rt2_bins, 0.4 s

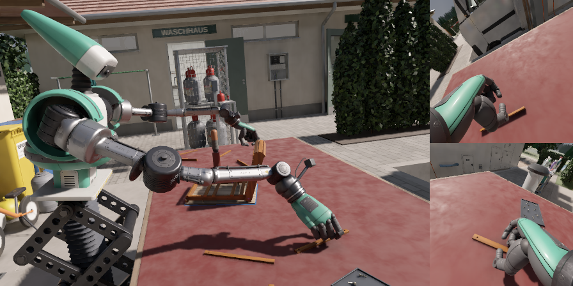R 737 -343 14, 36 12 -93, 30 -95 -1, 13, tips 17 27 107, 17 66 108, 7 44 74, -10 40 66, -21 39 59. L 695 344 118, 2 -10 -99, -98 -22 0, 5, tips 17 -32 106, 18 -62 108, 6 -43 74, -10 -40 66, -22 -39 59. Base. Camera 357 -1045 481, 11 97 -22, 99 -14 -9

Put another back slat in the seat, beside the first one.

0 126 126 124 126 127 128 220 128 128 128 128 128 128 128 128 128 128 128 128 128 128 128 128 128 128 128 128 128 240 128 128 128 128 128 128 128 128 128 128 128 128 128 128 128 128 128 128
